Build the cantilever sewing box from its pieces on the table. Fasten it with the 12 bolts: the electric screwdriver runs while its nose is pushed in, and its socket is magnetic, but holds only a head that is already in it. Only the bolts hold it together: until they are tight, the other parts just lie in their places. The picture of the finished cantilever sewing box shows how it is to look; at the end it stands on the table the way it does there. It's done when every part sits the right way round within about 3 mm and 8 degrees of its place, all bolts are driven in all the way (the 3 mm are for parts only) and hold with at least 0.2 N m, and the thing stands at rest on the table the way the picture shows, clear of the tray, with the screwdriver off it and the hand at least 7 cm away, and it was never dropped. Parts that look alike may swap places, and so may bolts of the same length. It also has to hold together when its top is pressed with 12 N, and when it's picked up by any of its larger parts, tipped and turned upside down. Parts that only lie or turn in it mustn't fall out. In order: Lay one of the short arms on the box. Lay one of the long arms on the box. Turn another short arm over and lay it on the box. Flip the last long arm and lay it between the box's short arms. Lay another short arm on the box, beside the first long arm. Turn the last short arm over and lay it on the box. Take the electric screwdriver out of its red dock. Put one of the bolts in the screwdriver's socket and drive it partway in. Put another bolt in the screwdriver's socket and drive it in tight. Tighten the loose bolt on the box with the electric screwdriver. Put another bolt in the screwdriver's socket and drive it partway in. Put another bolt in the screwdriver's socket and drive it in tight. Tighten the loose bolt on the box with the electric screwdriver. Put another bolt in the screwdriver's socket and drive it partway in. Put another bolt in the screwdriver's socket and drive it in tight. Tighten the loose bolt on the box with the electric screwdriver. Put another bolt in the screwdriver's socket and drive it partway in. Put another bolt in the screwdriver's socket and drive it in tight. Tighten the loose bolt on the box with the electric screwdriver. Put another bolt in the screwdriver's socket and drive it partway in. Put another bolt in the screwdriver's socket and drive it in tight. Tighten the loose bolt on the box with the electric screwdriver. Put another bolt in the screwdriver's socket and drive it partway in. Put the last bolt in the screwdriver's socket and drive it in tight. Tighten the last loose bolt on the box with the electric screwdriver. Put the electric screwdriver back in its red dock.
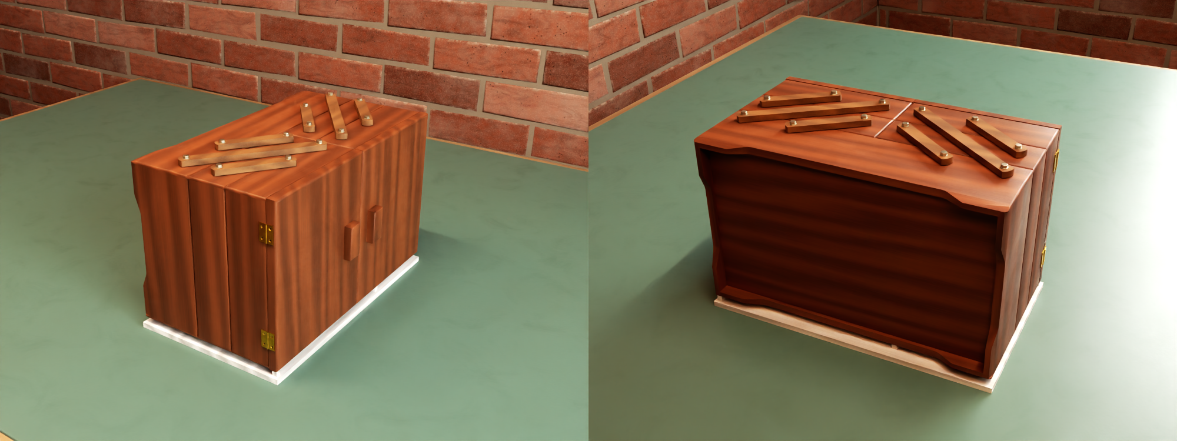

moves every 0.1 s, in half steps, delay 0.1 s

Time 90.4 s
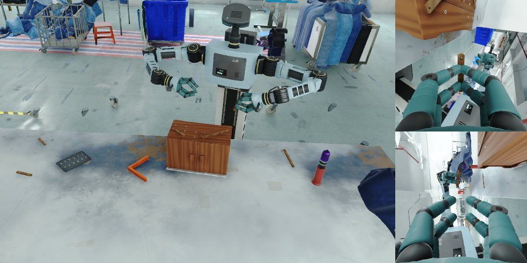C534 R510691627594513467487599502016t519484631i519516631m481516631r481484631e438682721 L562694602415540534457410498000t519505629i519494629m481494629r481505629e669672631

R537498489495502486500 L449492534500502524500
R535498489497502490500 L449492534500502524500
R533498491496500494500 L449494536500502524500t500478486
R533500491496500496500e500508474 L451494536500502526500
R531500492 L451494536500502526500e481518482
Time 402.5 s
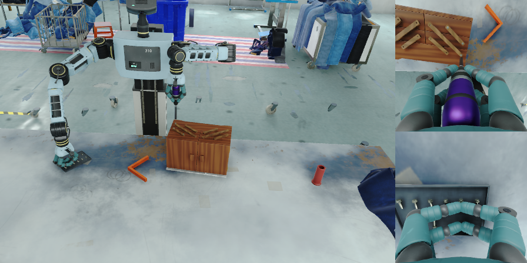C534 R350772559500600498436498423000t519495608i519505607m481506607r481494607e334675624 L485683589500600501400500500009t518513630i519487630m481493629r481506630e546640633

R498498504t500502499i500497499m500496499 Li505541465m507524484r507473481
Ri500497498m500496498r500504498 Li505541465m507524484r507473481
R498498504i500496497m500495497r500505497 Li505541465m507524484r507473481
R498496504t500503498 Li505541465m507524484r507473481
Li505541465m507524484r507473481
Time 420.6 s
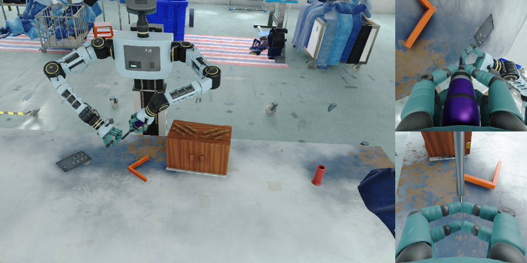C534 R413753585572566478473497404000t519495609i519505608m481506609r481494610e322680641 L434722580438576518422439489009t518513630i519487630m481493629r481506630e529666616

R492508501t500493500i500507500m500506500r500494500 L528458496498500498500i505541465m507524484r507474482
R488506501502502502500i500507500r500494499 L535442495498500494500i505541465m507524484r507474482
R482506499504502506500t500494500i500506500r500495499 L539420493497500488500i505541465m507524484r507474482
R472506496507504509500 L543402489495500482500i505541465m507524484r507474482
R463506489509506513500i500502500 L545390492494502477500i505541465m507524484r507474482e506432502
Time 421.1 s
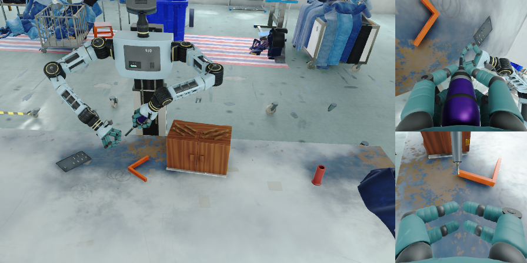C534 R411754584571567478472498404007t519488609i519511609m481512610r481488609e321679641 L441711579441579517419442489009t518513630i519487630m481493629r481506630e533659618

R453506484513510517500 L547386492492502477500i505541465m507524484r507474482
R439508479516512523500 L555388492492502475500i505541465m507524484r507474482
R430512474520514528500 L565396491492502475500i505541465m507524484r507474482
R422512472520516530500 L577408488492502473500i505541465m507524484r507474482
R420512472520518532500 L589422485492502473500i505541465m507524484r507474482
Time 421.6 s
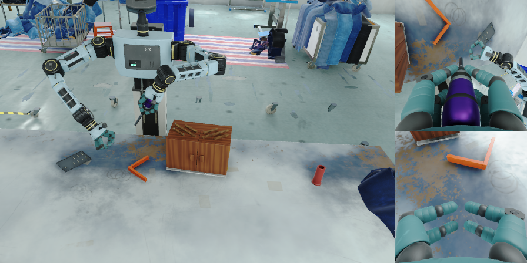C534 R399757580559579481465504406010t519487609i519513609m481512610r481487609e321674639 L452689576455589513410456493009t518513630i519487630m481493629r481506630e535646620

R418510471520518532500 L600442482492502471500i505541465m507524484r507474482
R416510471519518534500 L608460480494502473500i505541465m507524484r507474482
R416512469519520534500 L612478477494502473500i505541465m507524484r507474482e516480521
R416512469517520533500e512488473 L616488477494502473500i505541465m507524484r507474482
R418514471515520533500 L618494477492502475500i505541465m507524484r507474482
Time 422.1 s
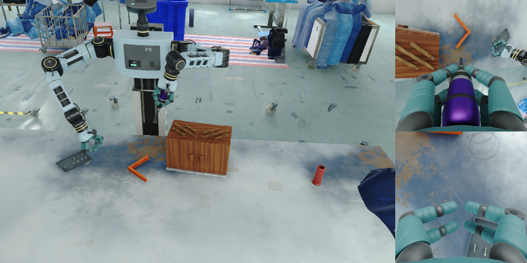C534 R381760574537592487452508413010t519487609i519513609m481512610r481487609e322671636 L474680572473596508404473496009t518513630i519487630m481493629r481506630e539641624

R420514472515520533500 L620494479492502475500i505541465m507524484r507474482
R422512472513520533500 L620496479494502475500i505541465m507524484r507474482
R428510474512520531500 L618496479494502475500i505541465m507524484r507474482
R432508475510518529500 L608500480494502475500i505541465m507524484r507474482e513494515
R440510477508516527500 L592504483494502477500i505541465m507524484r507474482
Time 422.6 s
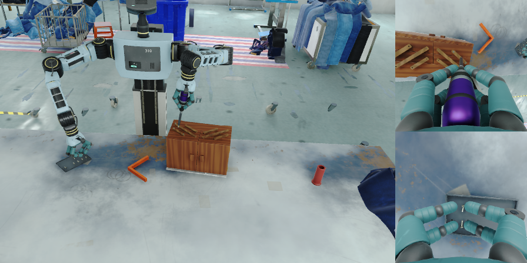C534 R364763567514599494438504421010t519487609i519513609m481512610r481487609e326670631 L499679566489599504401489499009t518513630i519487630m481493629r481506630e543641629

R449508482506514523500 L565516489495502482500i505541465m507524484r507474482
R461508487505510518500 L539522495497500486500i505541465m507524484r507474482
R477504492503506512500 L518520499i505541465m507524484r507474482
Li505541465m507524484r507474482
Li505541465m507524484r507474482
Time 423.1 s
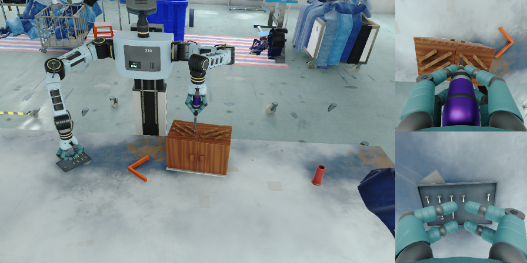C534 R354765564501600498432499427010t519487609i519513609m481512610r481487609e329670628 L510683564500600501400500499009t518513630i519487630m481493629r481506630e545642630

Li505541465m507524484r507474482
Li505541465m507524484r507474482
Li505541465m507524484r507474482
Li505541465m507524484r507474482
Li505541465m507524484r507474482
Li505541465m507524484r507474482
Li505541465m507524484r507474482
Li505541465m507524484r507474482
Li505541465m507524484r507474482
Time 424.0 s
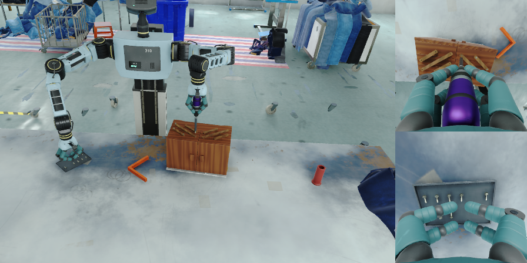C534 R354765564500600498432498427010t519487609i519513609m481512610r481487609e329670627 L510683564500600501400500499009t518513630i519487630m481493629r481506630e545642630

Li505541465m507524484r507474482
Li505541465m507524484r507474482
Li505541465m507524484r507474482
Li505541465m507524484r507474482
Li505541465m507524484r507474482
Li505541465m507524484r507474482
Li505541465m507524484r507474482
Li505541465m507524484r507474482
Li505541465m507524484r507474482
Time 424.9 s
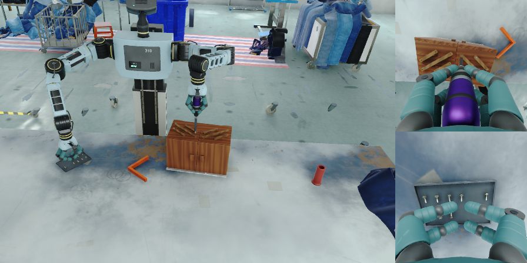C534 R354765564500600498432498427010t519487609i519513609m481512610r481487609e329670627 L510683564500600501400500499009t518513630i519487630m481493629r481506630e545642630

Li505541465m507524484r507474482
Li505541465m507524484r507474482
Li505541465m507524484r507474482
Li505541465m507524484r507474482
Li505541465m507524484r507474482
Li505541465m507524484r507474482
L498502502i505541465m507524484r507474482
L496510500i505541465m507524484r507474482
L498514500i505541465m507524484r507474482
L498512500i505541465m507524484r507474482
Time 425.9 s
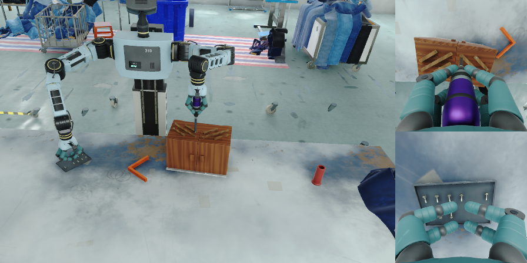C534 R354765564500600498432498427010t519487609i519513609m481512610r481487609e329670627 L510685564500600501400500499009t518513630i519487630m481493629r481506630e545642630

L500506502i505541465m507524484r507474482
Li505541465m507524484r507474482
Li505541465m507524484r507474482
Li505541465m507524484r507474482
Li505541465m507524484r507474482
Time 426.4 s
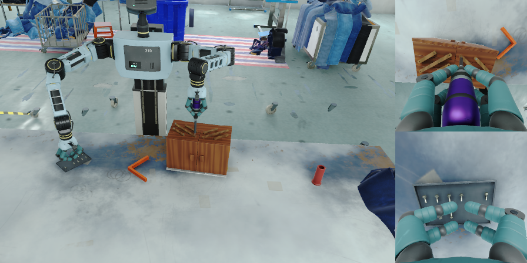C534 R354765564500600498432498427010t519487609i519513609m481512610r481487609e329670627 L510686563500600501400500499009t518513630i519487630m481493629r481506630e545643630

Li505541465m507524484r507474482
Li505541465m507524484r507474482
Li505541465m507524484r507474482
Li505541465m507524484r507474482
Li505541465m507524484r507474482
Li505541465m507524484r507474482
Li505541465m507524484r507474482
L500498502i505541465m507524484r507474482
L500500502i505541465m507524484r507474482
L500502502i505541465m507524484r507474482
L500502502i505541465m507524484r507474482
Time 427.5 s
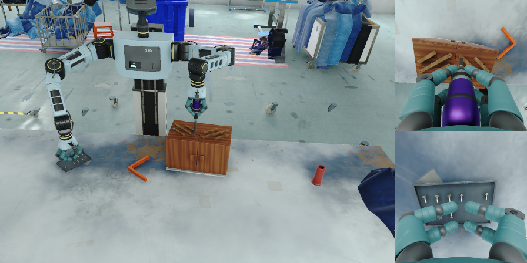C534 R354765564500600498432498427010t519487609i519513609m481512610r481487609e329670627 L510686563500600501400500499009t518513630i519487630m481493629r481506630e545643630

L498504502i505541465m507524484r507474482
L498504502i505541465m507524484r507474482
L498504502i505541465m507524484r507474482
L498502502i505541465m507524484r507474482
L498502502i505541465m507524484r507474482
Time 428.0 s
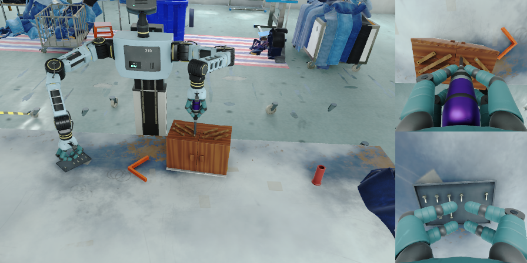C534 R354765564500600498432498427010t519487609i519513609m481512610r481487609e329670627 L510688563500600501400500499009t518513630i519487630m481493629r481506630e545643630

L498502502i505541465m507524484r507474482
L500504502i505541465m507524484r507474482
L500504504i505541465m507524484r507474482
L500496504i505541465m507524484r507474482
Li505541465m507524484r507474482
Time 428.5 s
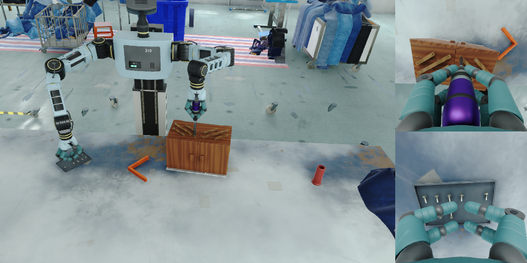C534 R354765564500600498432498427010t519487609i519513609m481512610r481487609e329670627 L509689563500600501400500499009t518513630i519487630m481493629r481506630e545643630

Li505541465m507524484r507474482
Li505541465m507524484r507474482
Li505541465m507524484r507474482
Li505541465m507524484r507474482
Li505541465m507524484r507474482
Li505541465m507524484r507474482
Li505541465m507524484r507474482
Li505541465m507524484r507474482
Li505541465m507524484r507474482
Li505541465m507524484r507474482
L500498504i505541465m507524484r507474482
L502500506i505541465m507524484r507474482
L504502506i505541465m507524484r507474482
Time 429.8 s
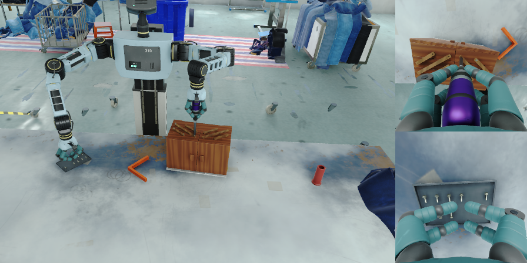C534 R354765564500600498432498427010t519487609i519513609m481512610r481487609e329670627 L509689563500600501400500499009t518513630i519487630m481493629r481506630e545644630

L503500508i505541465m507524484r507474482
Li505541465m507524484r507474482
L502500506i505541465m507524484r507474482
L500500504i505541465m507524484r507474482
L498500500i505541465m507524484r507474482
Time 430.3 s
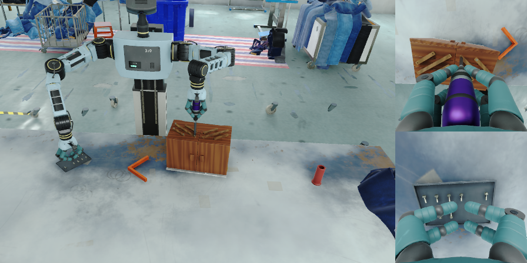C534 R354766564500600498432498427010t519487609i519513609m481512610r481487609e329670627 L510689564500600500400500499009t518513630i519487630m481493629r481506630e546644631

Li505541465m507524484r507474482
L498500500i505541465m507524484r507474482
Li505541465m507524484r507474482
Li505541465m507524484r507474482
Li505541465m507524484r507474482
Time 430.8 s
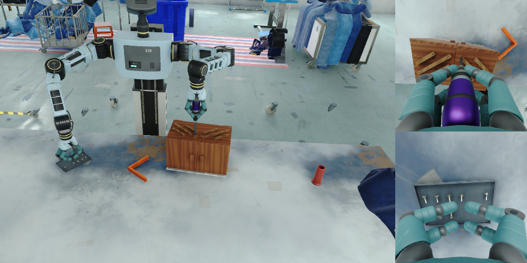C534 R354765564500600498432498427010t519487609i519513609m481512610r481487609e329670627 L510689563500600501400500499009t518513630i519487630m481493629r481506630e545644630

Li505541465m507524484r507474482
Li505541465m507524484r507474482
Li505541465m507524484r507474482
Li505541465m507524484r507474482
Li505541465m507524484r507474482
Li505541465m507524484r507474482
Li505541465m507524484r507474482
Li505541465m507524484r507474482
Li505541465m507524484r507474482
Li505541465m507524484r507474482
L500504504i505541465m507524484r507474482
L500506504i505541465m507524484r507474482
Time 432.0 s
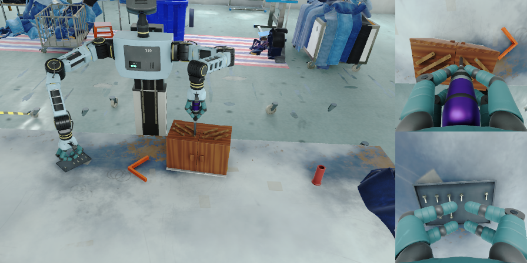C534 R354765564500600498432498427010t519487609i519513609m481512610r481487609e329670627 L509689563500600501400500499009t518513630i519487630m481493629r481506630e545644630

L500508502i505541465m507524484r507474482
L500508502i505541465m507524484r507474482
L500510502i505541465m507524484r507474482
L500510502i505541465m507524484r507474482
L500512502i505541465m507524484r507474482
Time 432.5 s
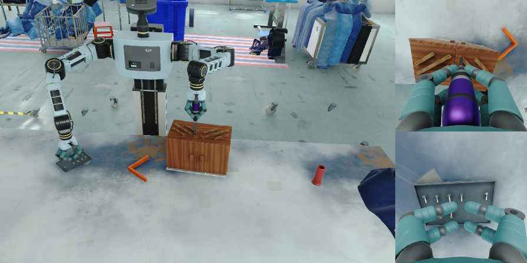C534 R354765564500600498432498427010t519487609i519513609m481512610r481487609e329670627 L509690563501600501400501499009t518513630i519487630m481493629r481506630e545644630

Li505541465m507524484r507474482
L502510502i505541465m507524484r507474482
L502510502i505541465m507524484r507474482
Li505541465m507524484r507474482
L502512502i505541465m507524484r507474482
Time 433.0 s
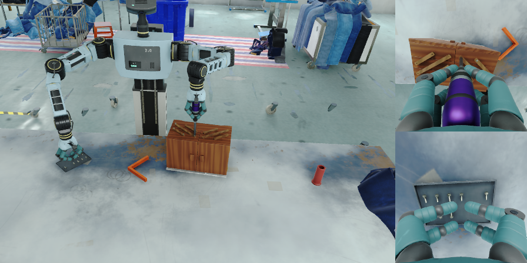C534 R354765564500600497432498427010t519487609i519513609m481512610r481487609e329670627 L509690563501600501400501499009t518513630i519487630m481493629r481506630e545644630

Li505541465m507524484r507474482
Li505541465m507524484r507474482
Li505541465m507524484r507474482
L502512500i505541465m507524484r507474482
Li505541465m507524484r507474482
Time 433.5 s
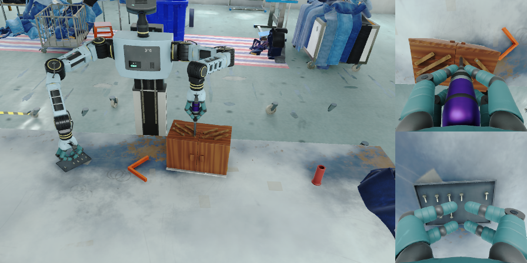C534 R354765564500600497432498427010t519487609i519513609m481512610r481487609e329670627 L509690563501600500400501499009t518513630i519487630m481493629r481506630e545644630

Li505541465m507524484r507474482
L502512502i505541465m507524484r507474482
Li505541465m507524484r507474482
Li505541465m507524484r507474482
Li505541465m507524484r507474482
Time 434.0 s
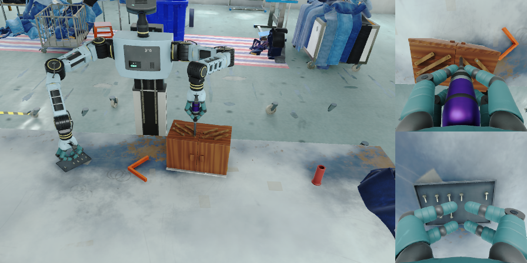C534 R354765564500600497432498427010t519487609i519513609m481512610r481487609e329670627 L509690563501600501400501499009t518513630i519487630m481493629r481506630e545644630

Li505541465m507524484r507474482
Li505541465m507524484r507474482
Li505541465m507524484r507474482
Li505541465m507524484r507474482
Li505541465m507524484r507474482
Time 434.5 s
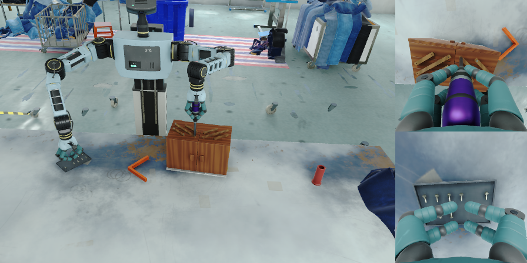C534 R354765564500600497432498427010t519487609i519513609m481512610r481487609e329670627 L509691563501600501400501499009t518513630i519487630m481493629r481506630e545644630

Li505541465m507524484r507474482
Li505541465m507524484r507474482
Li505541465m507524484r507474482
Li505541465m507524484r507474482
Li505541465m507524484r507474482
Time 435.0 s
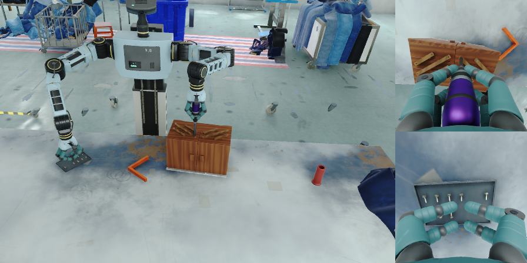C534 R354765564500600497432498427010t519487609i519513609m481512610r481487609e329670627 L509691563500600501400500499009t518513630i519487630m481493629r481506630e545644630

Li505541465m507524484r507474482
Li505541465m507524484r507474482
Li505541465m507524484r507474482
Li505541465m507524484r507474482
Li505541465m507524484r507474482
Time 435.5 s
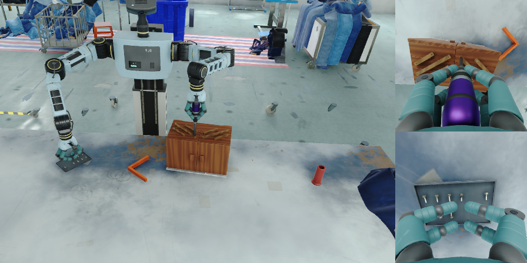C534 R354765564500600498432498427010t519487609i519513609m481512610r481487609e329670627 L509691563500600501400500499009t518513630i519487630m481493629r481506630e545644630

Li505541465m507524484r507474482
Li505541465m507524484r507474482
Li505541465m507524484r507474482
Li505541465m507524484r507474482
Li505541465m507524484r507474482
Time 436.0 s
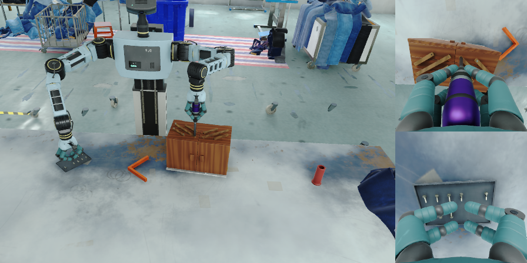C534 R354765564500600498432498427010t519487609i519513609m481512610r481487609e329670627 L509691563500600501400500499009t518513630i519487630m481493629r481506630e545644630

Li505541465m507524484r507474482
Li505541465m507524484r507474482
Li505541465m507523485r507473481
Li505541465m507523485r507473482
Li505541465m507523485r507473482
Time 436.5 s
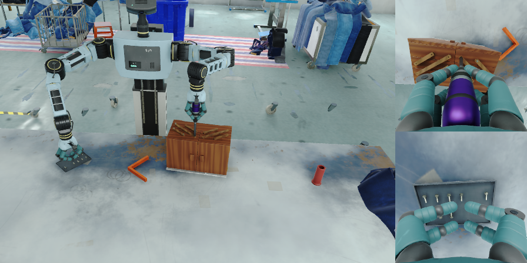C534 R354765564500600498432498427010t519487609i519513609m481512610r481487609e329670627 L510691563500600501400500499009t518513630i519487630m481494629r481506630e545644630

Li505541465m507523485r507473482
Li505541465m507523485r507473482
Li505541465m507523485r507473482
Li505541465m507523485r507473482
Li505541465m507523485r507473482
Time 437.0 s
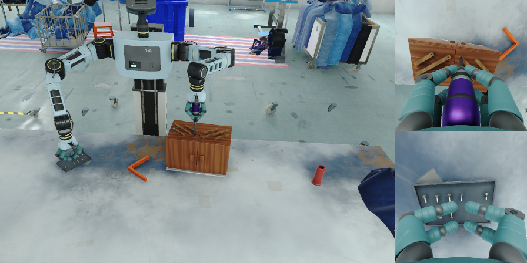C534 R354765564500600498432498427010t519487609i519513609m481512610r481487609e329670627 L510691563500600501400500499009t518513630i519487630m481494629r481506630e545644630

Li505541465m507523485r507473482
Li505541465m507523485r507473482
Li505541465m507523485r507473482
Li505541465m507523485r507473482
Li505541465m507523485r507473482
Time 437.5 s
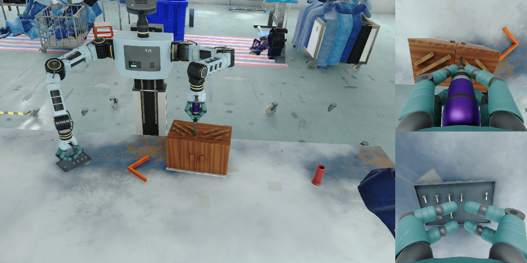C534 R354765564500600498432498427010t519487609i519513609m481512610r481487609e329670627 L510691563500600501400500499009t518513630i519487630m481494629r481506630e545644630

Li505541465m507523485r507473482
Li505541465m507523485r507473482
Li505541465m507523485r507473482
Li505541465m507523485r507473482
Li505541465m507523485r507473482
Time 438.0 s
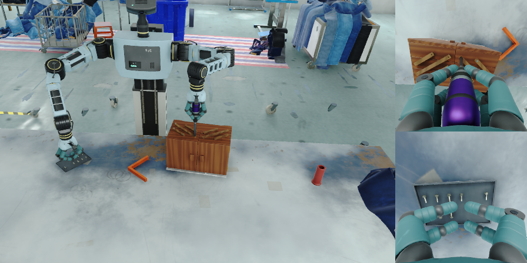C534 R354765564500600498432498427010t519487609i519513609m481512610r481487609e329670627 L510691563500600501400500499009t518513630i519487630m481494629r481506630e545644630

Li505541465m507523485r507473482
L500502502i505541465m507523485r507473482
L500486502i505541465m507523485r507473482
L498462504i505541465m507523485r507473482
L487438515i505541465m507523485r507473482
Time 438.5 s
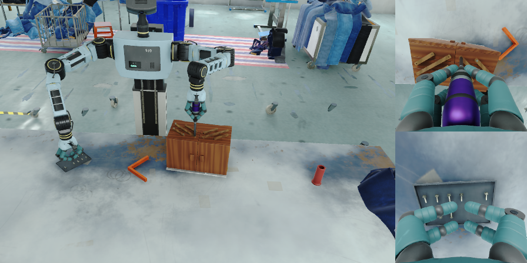C534 R354766564500600498432498427010t519487609i519513609m481512610r481487609e329670627 L510689563500600501400500499009t518513630i519487630m481494629r481506630e545644630

L471422532i505541465m507523485r507473482
L449438558i505541465m507523485r507473482
L432464579i505541465m507523485r507473482
L419486590i505541465m507523485r507473482
L416496592i505541465m507523485r507473482
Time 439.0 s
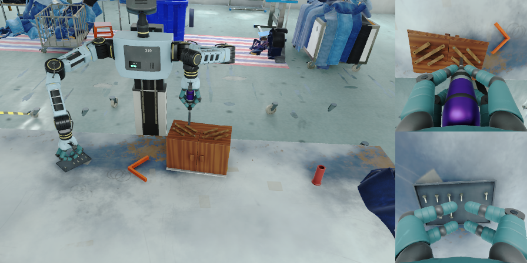C534 R354765564500600498432498427010t519487609i519513609m481512610r481487609e329670627 L499679574501600501400501499009t518513630i519487630m481494629r481506630e546641632

L421502586i505541465m507523485r507473482e500490504
L430506577i505541465m507523485r507473482
L449516556i505541465m507523485r507473482
L469522536i505541465m507523485r507473482
L487520517i505541465m507523485r507473482
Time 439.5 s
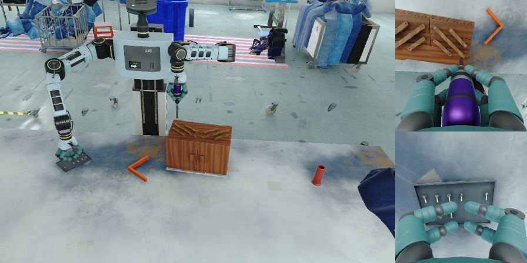C534 R354765564500600498432498427010t519487609i519513609m481512610r481487609e329670627 L486682588501600501400501500009t518513630i519487630m481494629r481506630e546640633

Li505541465m507523485r507473482
Li505541465m507523485r507473482
Li505541465m507523485r507473482
Li505541465m507523485r507473482
Li505541465m507523485r507473482
Li505541465m507523485r507473482
Li505541465m507523485r507473482
Li505541465m507523485r507473482
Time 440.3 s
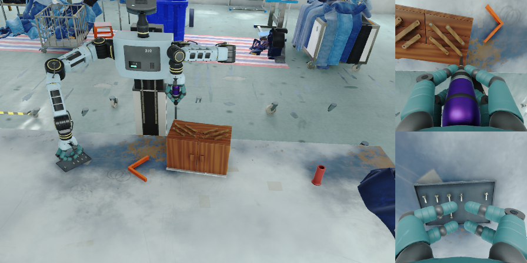C534 R354765564500600498432498427010t519487609i519513609m481512610r481487609e329670627 L485683589500600501400500499009t518513630i519487630m481494629r481506630e546640633

Li505541465m507523485r507473482
Li505541465m507523485r507473482
Li505541465m507523485r507473482
Li505541465m507523485r507473482
Li505541465m507523485r507473482
Li505541465m507523485r507473482
Li505541465m507523485r507473482
Li505541465m507523485r507473482
Li505541465m507523485r507473482
Li505541465m507523485r507473482
Li505541465m507523485r507473482
Li505541465m507523485r507473482
Li505541465m507523485r507473482
L500502500i505541465m507523485r507473482
L500514496i505541465m507523485r507473482
L500522494i505541465m507523485r507473482
L500522494i505541465m507523485r507473482
L502516498i505541465m507523485r507473482
L502508500i505541465m507523485r507473482
